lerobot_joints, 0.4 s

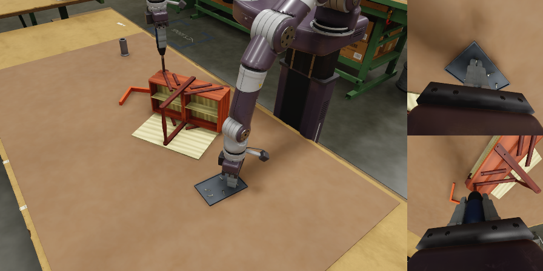R joints 16 32 9 117 0 22 1, 394 -284 301, -1 0 -100, 29 96 0, 34. L joints 4 74 37 54 0 15 -61, 454 219 16, 0 0 -100, 83 55 0, 2. Torso joints 873. Base. Camera 944 729 802, -45 -62 -64, -80 59 0
{"right_j1.pos": 16.0, "right_j2.pos": 32.5, "right_j3.pos": 9.5, "right_j4.pos": 116.8, "right_j5.pos": -0.4, "right_j6.pos": 21.7, "right_j7.pos": 0.7, "right_grip.pos": 36, "left_j1.pos": 4.5, "left_j2.pos": 73.7, "left_j3.pos": 36.9, "left_j4.pos": 53.9, "left_j5.pos": 0.1, "left_j6.pos": 15.4, "left_j7.pos": -60.8, "left_grip.pos": 2, "t1.pos": 872.6, "forward.pos": 0.0, "left.pos": 0.0, "turn_left.pos": 0.0}

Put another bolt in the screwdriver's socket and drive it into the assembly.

{"right_j1.pos": 10.8, "right_j2.pos": 26.2, "right_j3.pos": 10.6, "right_j4.pos": 122.0, "right_j5.pos": 1.5, "right_j6.pos": 14.9, "right_j7.pos": -2.0, "right_grip.pos": 0, "left_j1.pos": 4.6, "left_j2.pos": 73.7, "left_j3.pos": 37.0, "left_j4.pos": 54.0, "left_j5.pos": 0.2, "left_j6.pos": 15.3, "left_j7.pos": -61.1, "left_grip.pos": 0, "t1.pos": 872.7, "forward.pos": 0.1, "left.pos": 0.0, "turn_left.pos": 0.0}
